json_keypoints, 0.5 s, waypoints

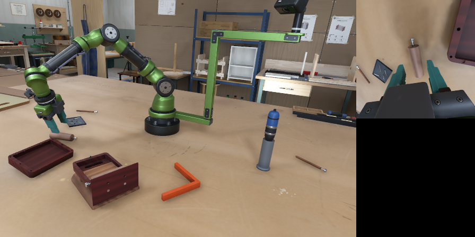R 346 -275 77, -36 -9 -93, 90 21 -37, 48. Camera 928 512 450, -85 -39 -35, -44 90 5
{"arm": {"points": [388.9, -263.9, 188.5, 314.9, -282.2, 89.8, 376.3, -267.6, 64.5]}}

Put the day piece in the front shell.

{"arm": {"points": [369.0, -263.3, 136.1, 299.0, -280.6, 35.7, 352.4, -268.0, 13.7]}}
